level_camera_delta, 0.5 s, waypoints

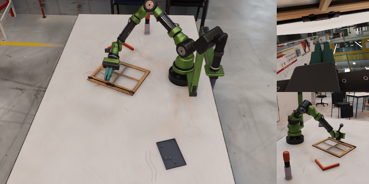R -183 968 1127, -22 38 -90, 97 0 -24, 6. Camera 1043, 0 69 72, 100 1 0

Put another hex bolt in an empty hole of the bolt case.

R455525552491526503494
